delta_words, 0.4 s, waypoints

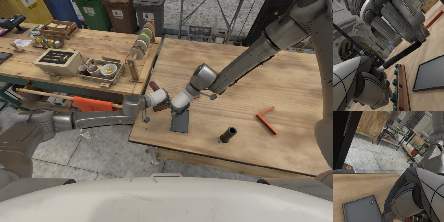R 61 590 340, -4 100 0, -85 -4 -52, 0, tips 19 44 122, 20 56 123, 7 48 69, -11 46 62. L 1 623 448, 30 87 40, -78 46 -42, 0, tips 23 -66 114, 22 -45 69, 5 -43 69, -11 -39 64. Base. Head 0 58. Camera 679, 0 85 53, 100 0 0

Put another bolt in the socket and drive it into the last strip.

R left 1 up 2 away 4 tipaway 3 ccw 9 tipright 1t500505498i500497498m500500501r500500500 L right 1 near 2 tipaway 0t501496497i501500496m501493495r499492494 B500500500
